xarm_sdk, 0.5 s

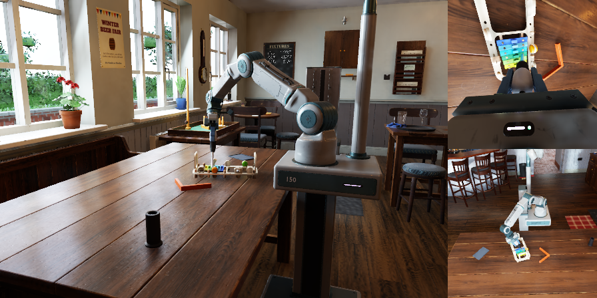R -206 -509 163, 40 12 -91, 87 28 41, 34. Base. Camera 1313 100 444, -92 -33 -19, -34 94 0
arm.set_servo_cartesian([-206.0, -508.9, 163.2, 155.5, 0.3, 107.7])
arm.set_gripper_position(263)
base.move(0.0, 0.0, 0.0)

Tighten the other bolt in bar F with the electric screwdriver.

arm.set_servo_cartesian([-203.9, -504.0, 188.2, 172.3, 0.2, 107.8])
arm.set_gripper_position(1)
